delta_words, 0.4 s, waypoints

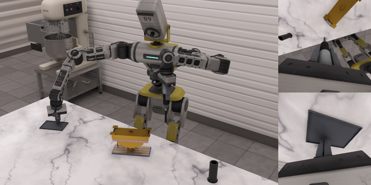R -513 1011 1838, -9 96 25, -95 0 -32, 2. L 123 714 1545, 0 100 0, -36 0 93, 31. Base. Camera 1031, -1 41 91, 100 2 0

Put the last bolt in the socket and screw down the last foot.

R left 1 down 3 near 3 tipaway 0 open 15 L left 1 up 1 close 10 B500500500
